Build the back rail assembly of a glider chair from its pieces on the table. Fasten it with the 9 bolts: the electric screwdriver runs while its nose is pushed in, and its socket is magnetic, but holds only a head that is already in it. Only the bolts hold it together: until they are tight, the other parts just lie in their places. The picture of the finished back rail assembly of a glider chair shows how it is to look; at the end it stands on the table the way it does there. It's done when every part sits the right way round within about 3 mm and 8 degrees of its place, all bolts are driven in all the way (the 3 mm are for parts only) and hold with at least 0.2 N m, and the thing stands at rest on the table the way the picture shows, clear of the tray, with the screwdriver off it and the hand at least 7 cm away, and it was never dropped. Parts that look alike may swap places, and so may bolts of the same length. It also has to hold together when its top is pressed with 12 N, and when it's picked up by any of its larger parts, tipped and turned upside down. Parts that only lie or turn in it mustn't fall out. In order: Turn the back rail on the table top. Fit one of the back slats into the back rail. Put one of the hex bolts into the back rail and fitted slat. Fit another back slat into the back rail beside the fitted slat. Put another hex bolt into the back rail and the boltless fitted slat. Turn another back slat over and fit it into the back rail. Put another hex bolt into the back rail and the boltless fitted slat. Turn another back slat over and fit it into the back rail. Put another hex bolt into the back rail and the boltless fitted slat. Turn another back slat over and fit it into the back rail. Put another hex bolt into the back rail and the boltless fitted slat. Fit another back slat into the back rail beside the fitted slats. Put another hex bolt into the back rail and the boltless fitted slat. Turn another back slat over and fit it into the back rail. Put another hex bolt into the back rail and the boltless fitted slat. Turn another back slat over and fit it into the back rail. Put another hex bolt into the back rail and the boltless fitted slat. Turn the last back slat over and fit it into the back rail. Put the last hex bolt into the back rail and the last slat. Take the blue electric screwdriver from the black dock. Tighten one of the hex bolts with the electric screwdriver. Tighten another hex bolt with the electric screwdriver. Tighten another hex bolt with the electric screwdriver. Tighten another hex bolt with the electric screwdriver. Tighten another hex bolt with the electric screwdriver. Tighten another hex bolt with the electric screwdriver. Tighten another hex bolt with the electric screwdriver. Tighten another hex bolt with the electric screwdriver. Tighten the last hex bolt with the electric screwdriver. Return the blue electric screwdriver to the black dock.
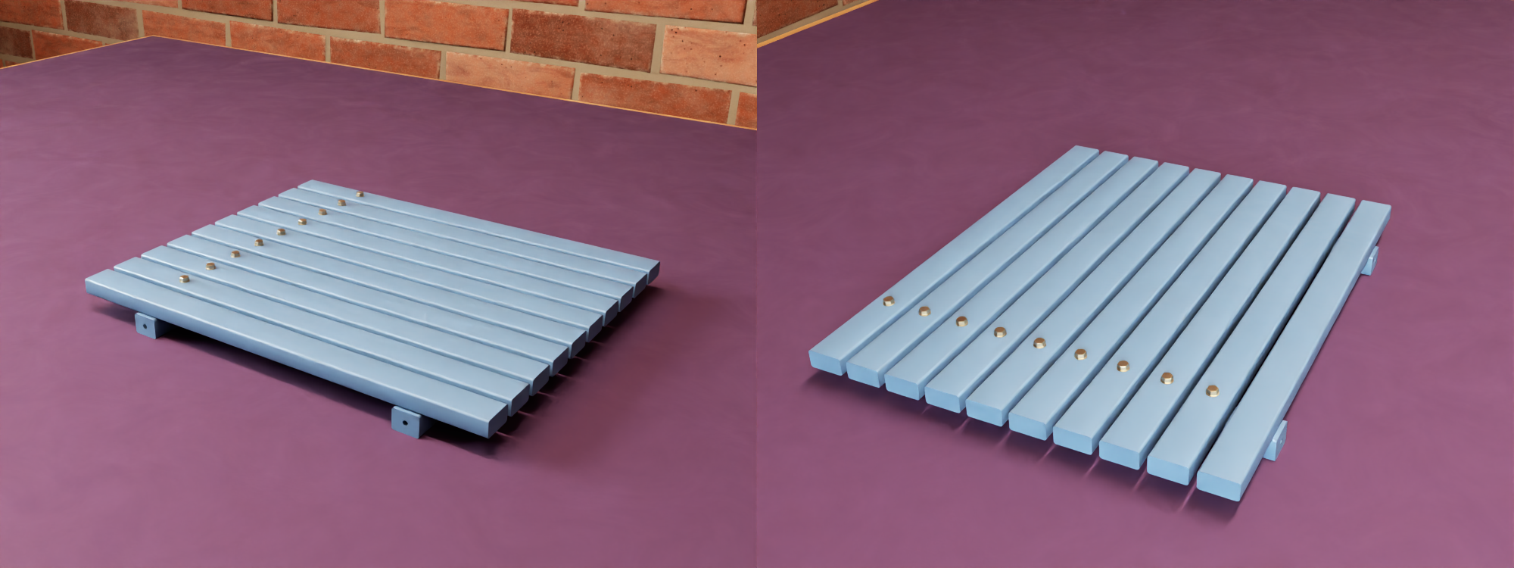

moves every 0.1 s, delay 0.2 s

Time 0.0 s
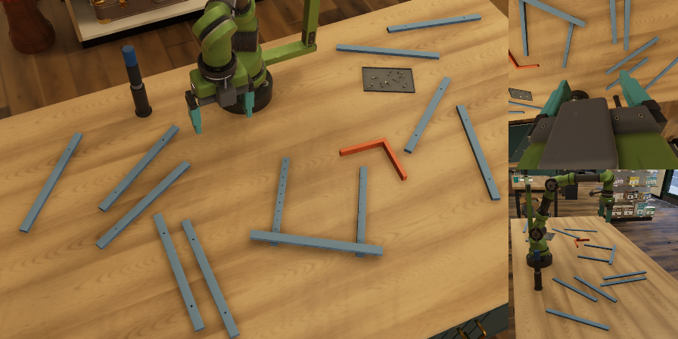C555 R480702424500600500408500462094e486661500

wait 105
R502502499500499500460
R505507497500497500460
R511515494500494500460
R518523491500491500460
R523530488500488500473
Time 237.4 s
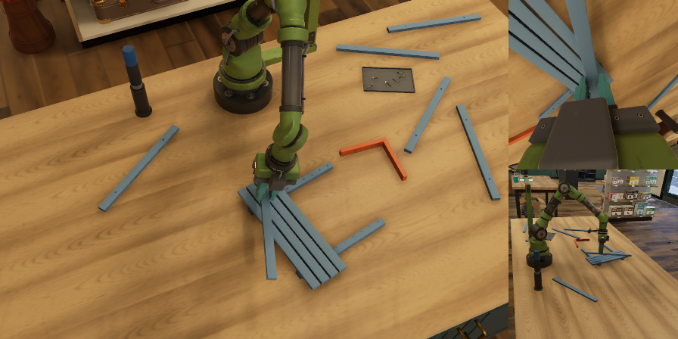C555 R507770425476597496405476482021e516669492

R525512508499481503500
R515512504499489502500
R506509501499495500500
R502505500
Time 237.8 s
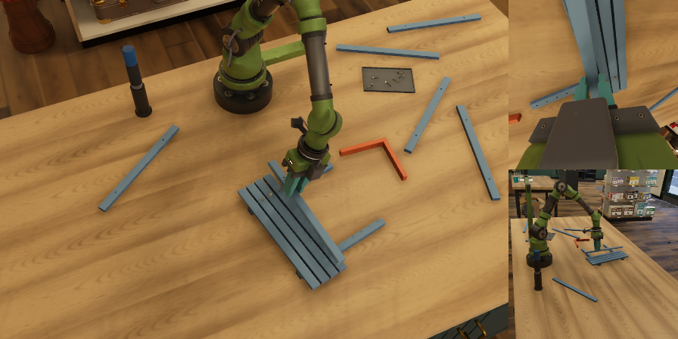C555 R520774429474595485419470450021e520670495

R500502500500500500500
hold
hold
hold
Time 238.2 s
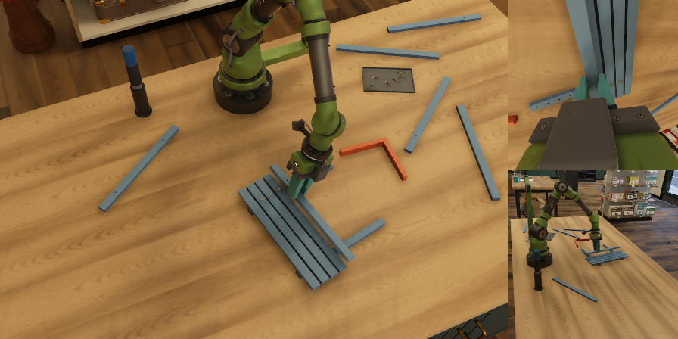C555 R521776429474595484420469448021e520670495

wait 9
R502503501
R503507502
R504510502
R504510502
R503508502
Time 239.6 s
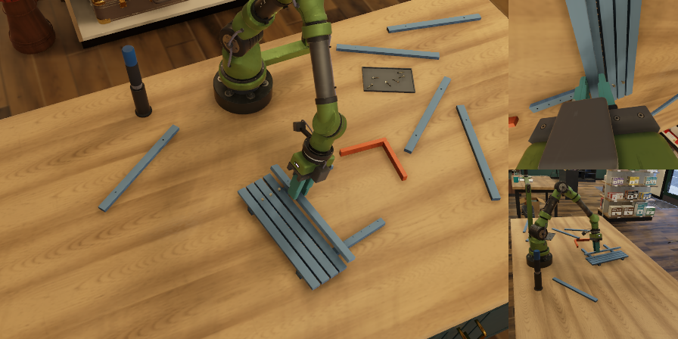C555 R522778430474595484420469448021e522671494

R501506502
R500503501
R500502500
hold
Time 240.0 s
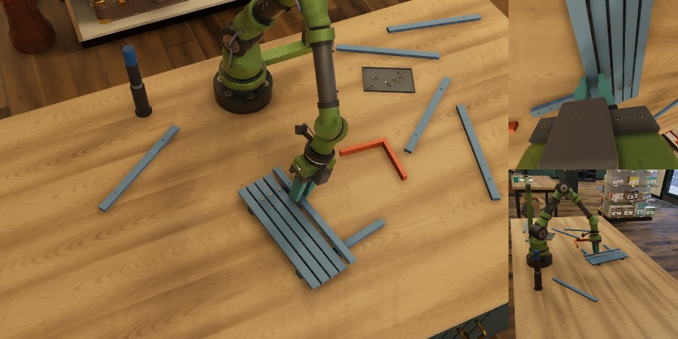C555 R523782431474595484420469448021e523672493

R499501499
R500501499
R500502500500500500507
R500501500
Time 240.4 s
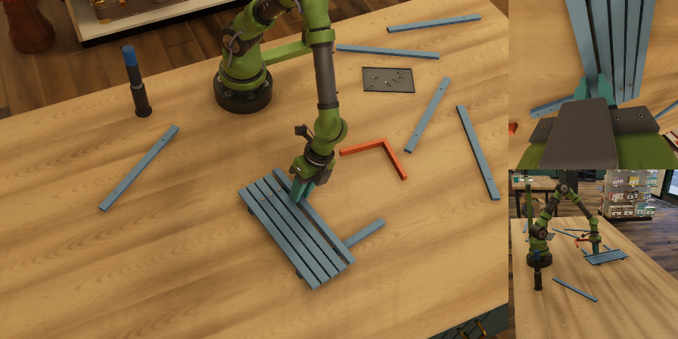C555 R523782430474595484420469448021e524673493

hold
hold
hold
hold
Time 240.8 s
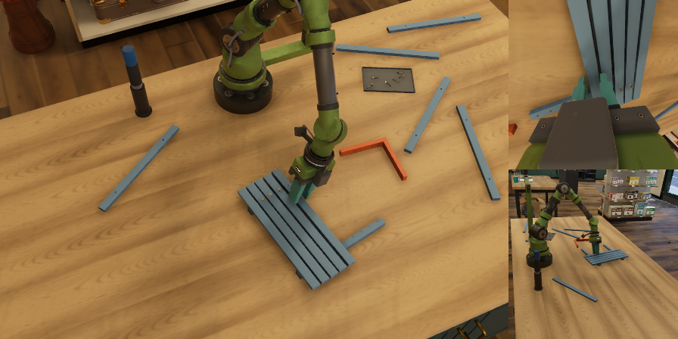C555 R523783430474595484420469448028e524673493

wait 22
R500498500
R500495500
R502491503500499500483
R506486508500497499500
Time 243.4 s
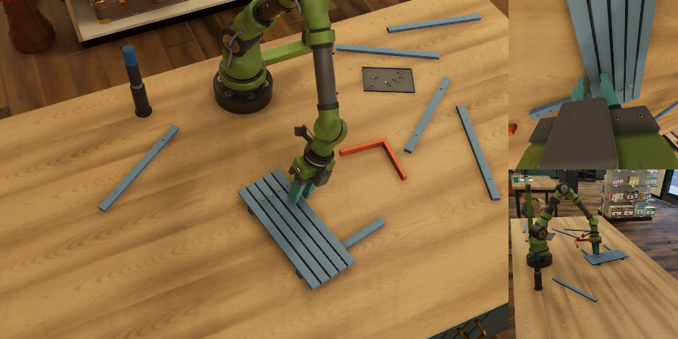C555 R523782430474595484420469448028e523672493

R510485516501495499500
R516486526502492499500
R521489534502489498500
R524493539502487497500
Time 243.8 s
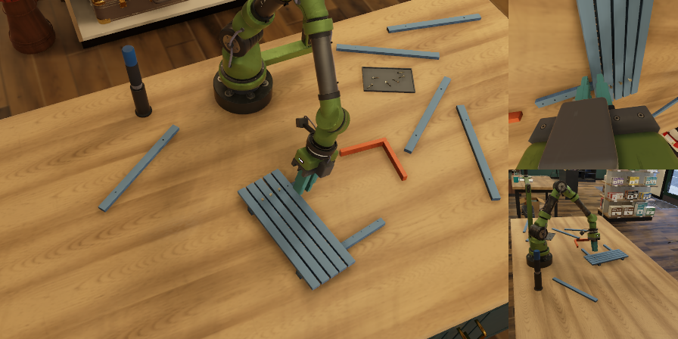C555 R526776436476596483423471443011e519667500

R526496541503486497500
R526498542503486498500
R527498543503486498500
R528498545503486498500
